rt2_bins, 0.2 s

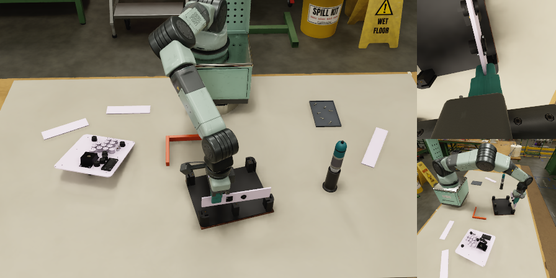R 593 -18 122, -4 -4 -100, 98 18 -5, 3. Camera 1419 -57 1168, -71 2 -70, 2 100 0

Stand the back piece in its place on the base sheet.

0 130 131 122 129 122 136 255
